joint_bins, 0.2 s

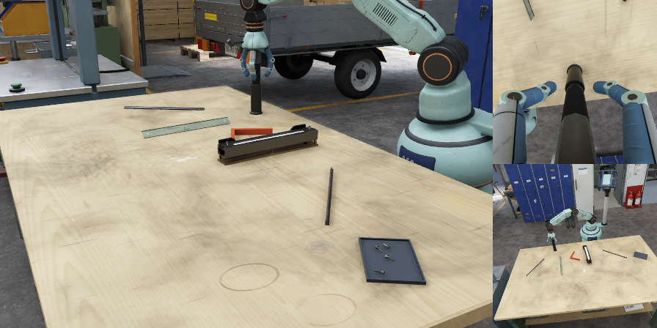R joints 62 41 62 9 73 65, 284 -548 145, -2 0 -100, -63 -77 2, 65, tips 0 -41 147, 35 20 147, -35 20 147. Torso joints 155. Base. Camera 1169 1115 489, -42 -84 -34, -89 46 -1

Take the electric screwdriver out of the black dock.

128 128 128 128 128 128 118 128 128 128 128 128 128 128 128 128 128 128 128 128
